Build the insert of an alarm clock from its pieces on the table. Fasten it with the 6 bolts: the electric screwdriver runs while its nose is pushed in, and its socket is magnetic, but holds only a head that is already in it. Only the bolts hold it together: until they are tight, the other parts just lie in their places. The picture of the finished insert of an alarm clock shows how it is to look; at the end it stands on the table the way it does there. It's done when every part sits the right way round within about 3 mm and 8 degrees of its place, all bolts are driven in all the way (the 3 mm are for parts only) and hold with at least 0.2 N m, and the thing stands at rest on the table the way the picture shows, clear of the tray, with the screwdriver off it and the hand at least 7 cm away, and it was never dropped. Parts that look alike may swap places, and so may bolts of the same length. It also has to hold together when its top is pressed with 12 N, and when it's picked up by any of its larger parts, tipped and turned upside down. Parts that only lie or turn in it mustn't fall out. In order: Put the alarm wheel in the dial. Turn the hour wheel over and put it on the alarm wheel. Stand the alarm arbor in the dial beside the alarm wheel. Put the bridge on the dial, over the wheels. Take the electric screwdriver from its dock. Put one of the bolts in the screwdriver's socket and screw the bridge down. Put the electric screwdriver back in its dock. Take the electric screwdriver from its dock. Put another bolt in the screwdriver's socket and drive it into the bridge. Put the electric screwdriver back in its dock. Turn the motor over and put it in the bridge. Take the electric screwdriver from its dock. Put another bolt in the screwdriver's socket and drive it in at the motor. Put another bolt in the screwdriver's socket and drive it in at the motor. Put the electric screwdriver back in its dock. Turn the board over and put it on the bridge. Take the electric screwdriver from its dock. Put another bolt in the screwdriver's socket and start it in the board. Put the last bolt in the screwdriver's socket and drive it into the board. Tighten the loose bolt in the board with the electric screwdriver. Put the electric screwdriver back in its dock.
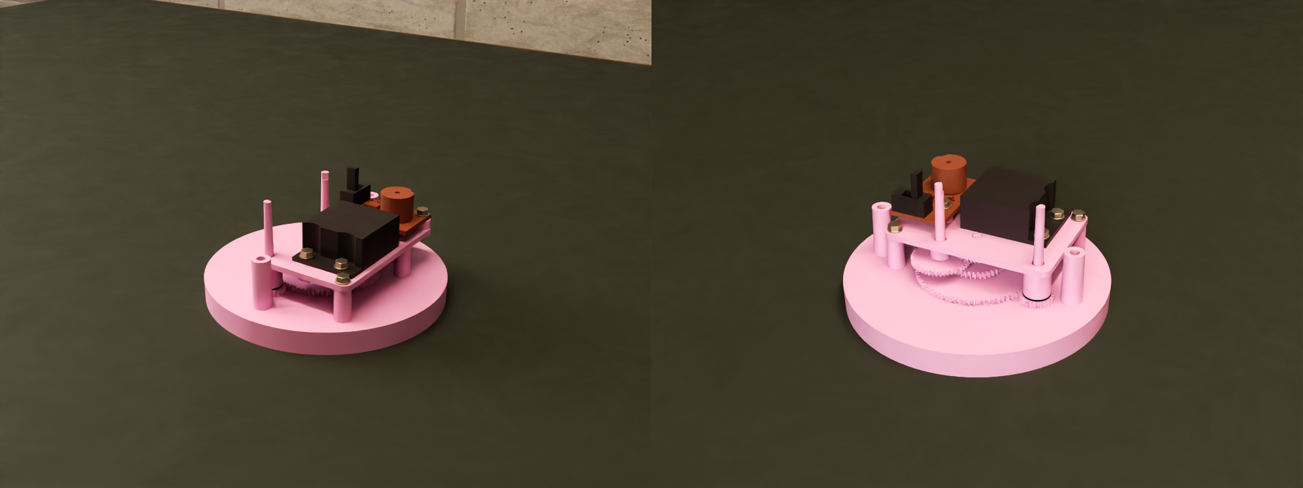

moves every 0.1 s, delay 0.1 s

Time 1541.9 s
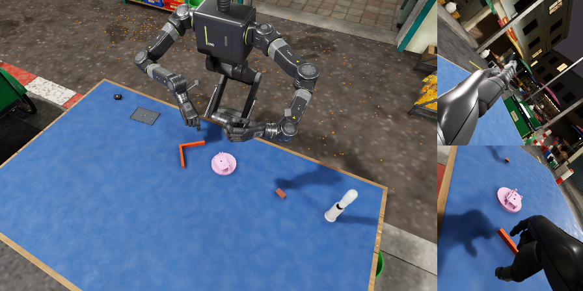C554 R460744465500600499549499413038t515511624i516585625m507543574r490540566l478539560e396707545 L509674409420488559558514580000t564404579i523420605m505416611r487421606l469431591e593679470

R457500527500505500500t499503500i499495500
R458501528500505500500t500504500i500496500e474494538
R459500528500505500500t501515498i501487498m500500498r500501498l500501498
R459499527501505500500t502525495i503476495m500500497r500500497l501500497
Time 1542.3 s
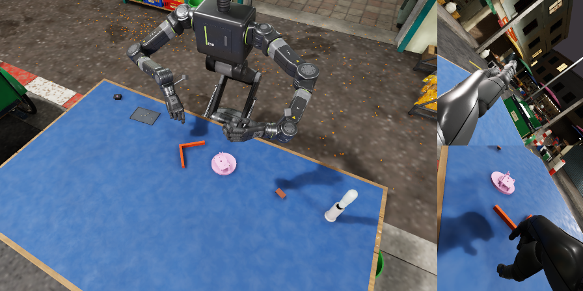C554 R444744475500600499543499410031t515515624i515578625m507543574r490540566l478539560e385705562 L509674409420488559558514581000t564404579i523420605m505416611r487421606l469431591e593679470

R459499525501505500500t500497500i500503500m500500501r500500501l501500500
R459499525500505500500i499512502l500500501
R459499526500505500500l500500502
R457500527500505500500
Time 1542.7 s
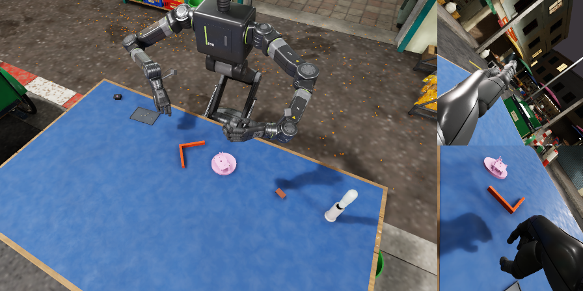C554 R427744485500600499536499407027t515518624i515577625m507543574r490540566l479539559e379701579 L509674409420488559558514581000t564404579i523420605m505416611r487421606l469431591e593679470

R456500526500505500500
R456501526500505500500
R457501526500505500500
R456501527501505500500
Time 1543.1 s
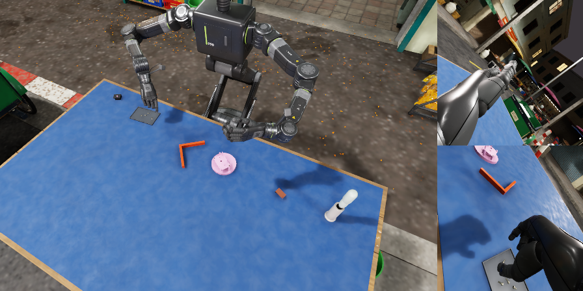C554 R407745498500600499529499404032t515514624i515579626m507543574r490540566l479539560e376695596 L509674409420488559558514580000t564404579i523420605m505416611r487421606l469431591e593679470

R457501527501506500500
R457500527500506500500
R456500527500505500500
R456500527500505500500
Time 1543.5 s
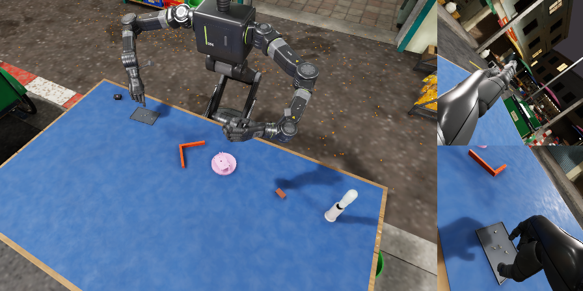C554 R391745507500600499522499402032t515514624i515579626m507543574r490540566l479539560e376688610 L509674409420488559558514580000t564404579i523420605m505416611r487421606l469431591e593679470

R457499526500505501500
R457497526500505501500
R457496527500505500500
R457497527500505500500
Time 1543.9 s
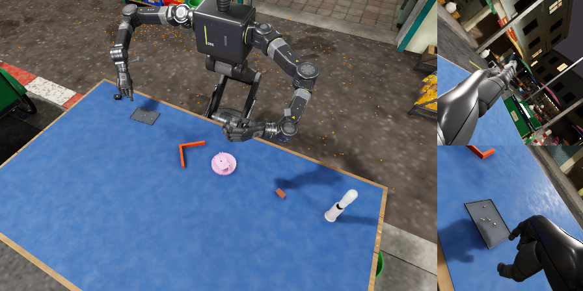C554 R373745519499600499514499401032t515514624i515579626m507543574r490540566l479539560e377681619 L508674409420488559558514580000t564404579i523420605m505416611r487421606l469431591e593679470

R457499525500505500500
R457501524500505500500
R460502524500505500500
R468508520500504501500
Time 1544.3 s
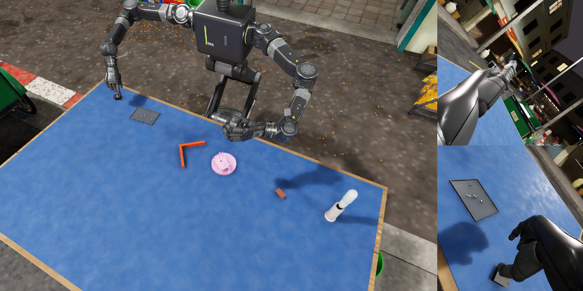C554 R355745529499600499507499400032t515514624i515579626m507543574r490540566l479539560e379678623 L508674409420488559558514580000t564404579i523420605m505416611r487421606l469431591e593679470

R481516512
R493521506501501500500
R498519502
R500512500
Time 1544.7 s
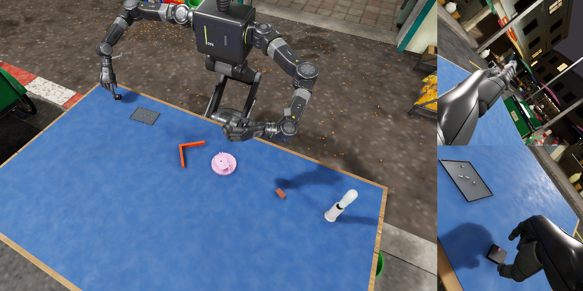C554 R347752534499600500504500400032t515514624i515579626m507543574r490540566l479539560e378679622 L508674409420489559558514580000t564404579i523420605m505416611r487421606l469431591e593679470

R501505500
hold
hold
hold
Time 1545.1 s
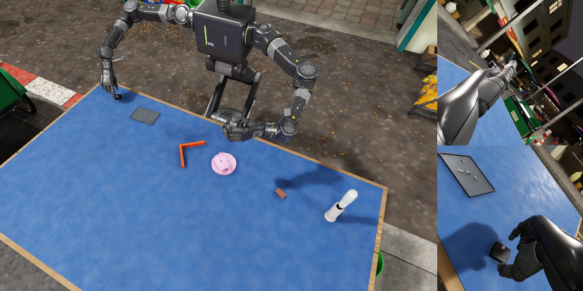C554 R347754534499600500504500400032t515514624i515579626m507543574r490540566l479539560e378680622 L508674409420488559558514580000t564404579i523420605m505416611r487421606l469431591e593679470

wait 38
R501500500
R502504501
R502510502499501501500
R502512502
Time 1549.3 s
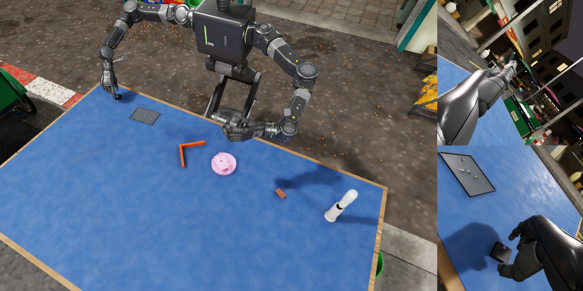C554 R347756534499600499503499400032t515514624i515579626m507543574r490540566l479539560e378680622 L508674409420488559558514580000t564404579i523420605m505416611r487421606l469431591e593679470

R502512501
R501510500
R500508500
R501505500
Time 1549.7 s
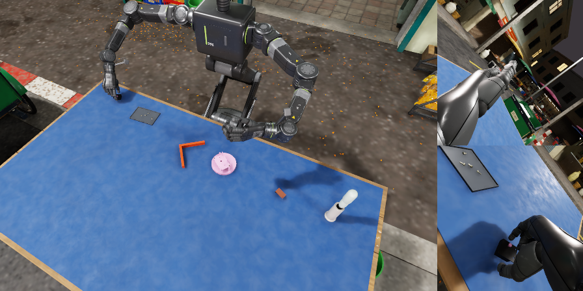C554 R348761534498600499503499400032t515514624i515579626m507543574r490540566l479539560e378682621 L508674409420488559558514580000t564404579i523420605m505416611r487421606l469431591e593679470

hold
hold
Rt500503501i500498500
Rt500506501i500495500
Rt500505500
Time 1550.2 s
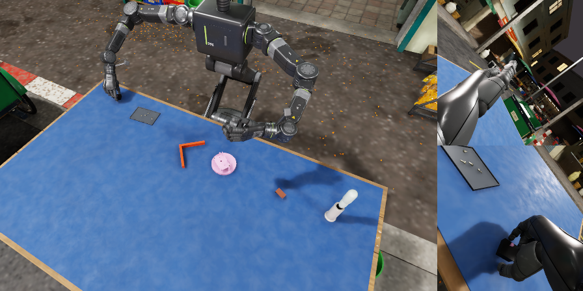C554 R348762534498600499503499400028t515517625i515577626m507543574r490540566l479539560e378682621 L508674409420488559558514580000t564404579i523420605m505416611r487421606l469431591e593679470

Rt500505500i500495500
Rt500505500i500494500
Rt500504500i500494500
Rt500505500i500494500
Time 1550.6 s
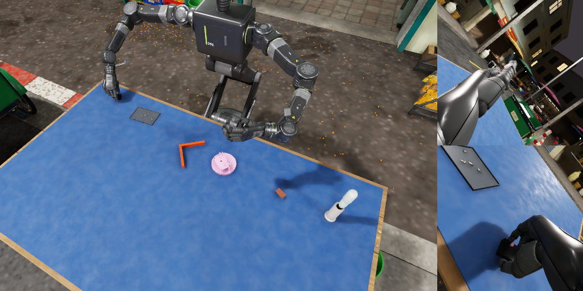C554 R348762534498600499503499400018t515523625i515570626m507543574r490540566l479539560e378682621 L508674409420488559558514580000t564404579i523420605m505416611r487421606l469431591e593679470

Rt500505500i500494500
Rt500502499i500497499
Rt501508498i501491498m500500498r500500498l500500499
Rt501515496i502485495m500500497r500500497l500500497
R500496500t501518495i502483495m500500497
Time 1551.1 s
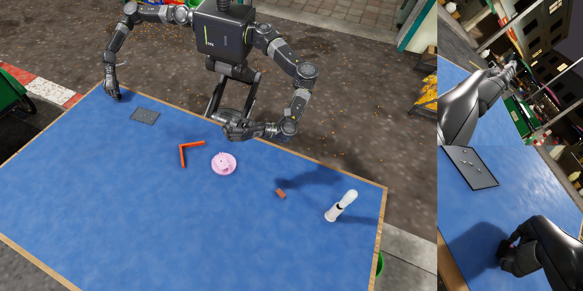C554 R348762534498600499503499400016t515524624i515568626m507543573r490540565l479539559e378682621 L508674409420488559558514580000t564404579i523420605m505416611r487421606l469431591e593679470

R500493500t501518495i502483495m500500497r500500497l501500497
R500489501m500500497r500500497l501501498
R500486501m500500497l501501498
R499478501i503483495m500500497r500500497l500500498
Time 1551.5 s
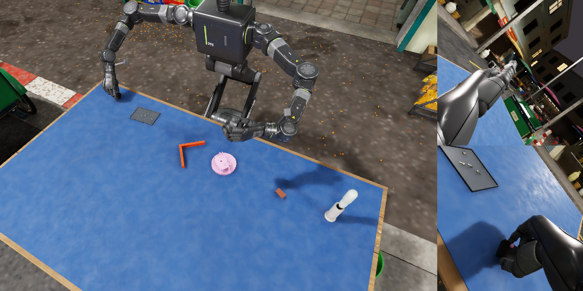C554 R347759534498600499503499400015t515525624i515567625m507543569r490540562l479540555e378681622 L508674409420488559558514580000t564404579i523420605m505416611r487421606l469431591e593679470

R499472501m500500497l500500498
R500472501m500500497r500500497l500500498
R502478501m500500497l500501498
R501487501r499501498
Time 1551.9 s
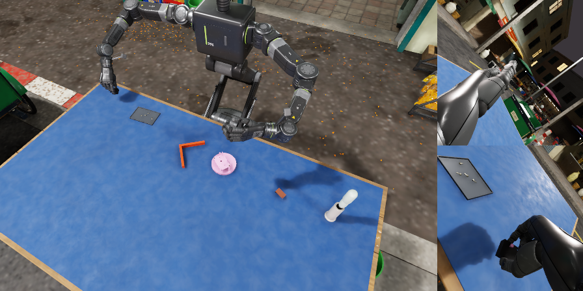C554 R347749534498600499503499400015t515525624i515567625m507543566r491540559l479540553e379677624 L508674409420488559558514580000t564404579i523420605m505416611r487421606l469431591e593679470

Rm500501498l500501499
Rl500501499
Rm500501499r500501499
Rm500501499l500501499
Rr500502499
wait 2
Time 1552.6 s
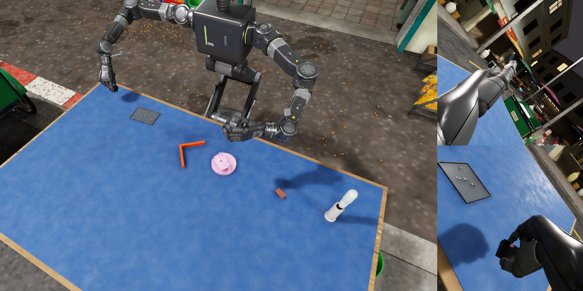C554 R347747534498600499503499400016t515525624i515567625m507545563r490543556l478542551e379677624 L508674409420488559558514580000t564404579i523420605m505416611r487421606l469431591e593679470

hold
hold
hold
hold
hold
hold
hold
hold
hold
hold
hold
Rt502517496
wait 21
L499499500499499500500
L497498498497497501500
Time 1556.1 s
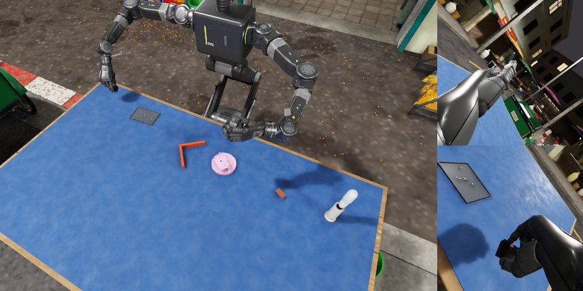C554 R347747534498600499503499400016t515525624i515567625m507545563r490543556l478542551e379677624 L508674409420489558557515581000t564404579i523420605m505416611r487421606l469431591e593679470

L494497496496494501500
L490498493494492502500
L488498491493489502500
L485498490492487501500
